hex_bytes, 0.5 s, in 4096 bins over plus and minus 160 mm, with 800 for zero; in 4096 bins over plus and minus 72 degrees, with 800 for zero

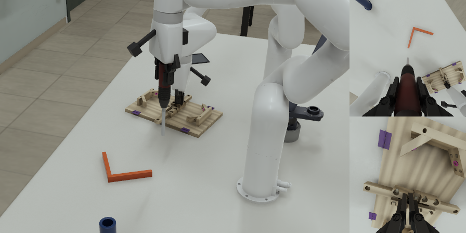R 50 832 1537, 1 100 2, -25 2 -97, 5. L -5 561 1166, -3 100 -2, -51 0 86, 34. Camera 896, 2 51 86, 100 -4 0

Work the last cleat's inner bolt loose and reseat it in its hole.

8047F7824800800800FFF800800800800800800FFF
